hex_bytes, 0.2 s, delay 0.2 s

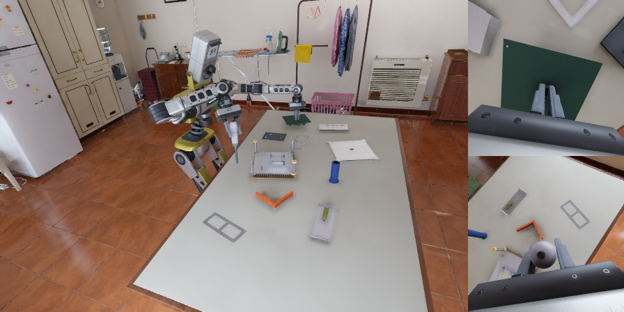R -47 546 1099, 23 82 -52, -91 0 -42, 35. L 374 808 1784, 0 100 -5, -100 -1 -6, 7. Base. Camera 873, -5 52 85, 100 9 0

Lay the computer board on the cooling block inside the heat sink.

800800800800800800DE38FA87C62A800800800FF6800800800
